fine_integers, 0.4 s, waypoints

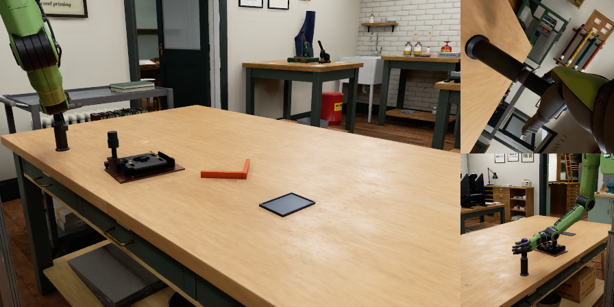R 467 -299 152, 80 -58 -12, 58 81 -9, 96, tips 15 -12 123, 21 106 124, 4 106 126, -12 107 122. Base. Camera -1050 -290 389, 88 -38 -29, -40 -92 -1
46663,-29898,15201,4628,16591,-5337,9600,1504,-1210,12282,2144,10589,12411,389,10614,12557,-1233,10676,12182,0,0,0

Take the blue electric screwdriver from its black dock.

47611,-30640,15207,4654,16576,-5369,9600,1502,-1242,12372,2093,10550,12417,386,10632,12555,-1227,10717,12197,1,0,9
